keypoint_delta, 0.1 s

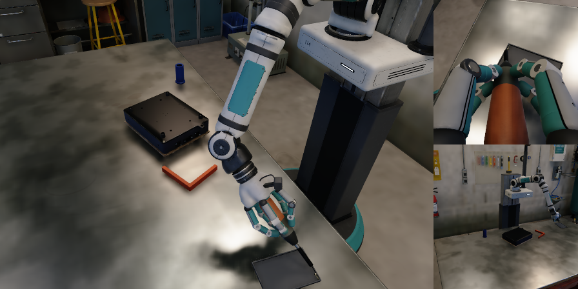R 180 670 475, 59 64 -48, -73 69 2, 30, tips 0 -22 146, 22 -6 145, 14 19 146, -14 19 146, -22 -6 146. Base. Camera 773, 2 65 76, 100 -2 0

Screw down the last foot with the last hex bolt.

R504532544481477463505459458t497519490i478508487m480476481r518470477l531514477 B500500500
